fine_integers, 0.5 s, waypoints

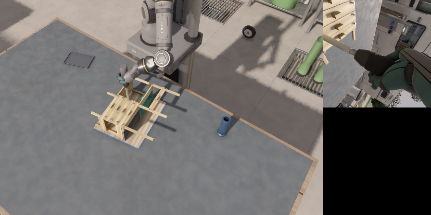R 428 107 264, -4 -86 -51, 100 -1 -7, 0, tips 14 41 103, 20 46 103, 4 34 102. Base. Camera 972 724 1138, -48 -35 -81, -60 80 1
42766,10657,26365,15797,16362,-9820,0,1430,4085,10255,2001,4556,10257,413,3387,10205,0,0,0

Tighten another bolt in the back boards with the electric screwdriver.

42690,10641,25804,15774,16373,-9856,11,1972,5676,9460,1702,3352,9684,397,3342,10239,9,22,-1
